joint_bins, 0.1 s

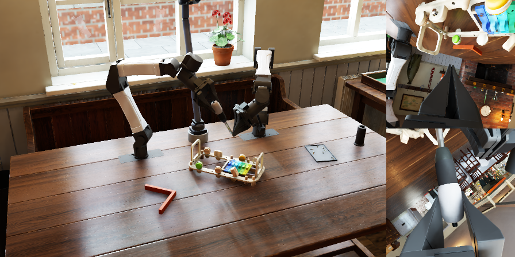R joints 57 -23 108 35 112 46, 279 -26 284, 75 47 -46, -23 84 49, 34. L joints 29 -17 126 33 44 -40, 269 65 144, 1 -84 -55, 100 5 -5, 2. Camera 1708 -642 952, -84 30 -44, 34 94 -1

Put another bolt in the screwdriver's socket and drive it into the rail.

132 133 120 139 137 140 81 133 119 136 118 140 140 0
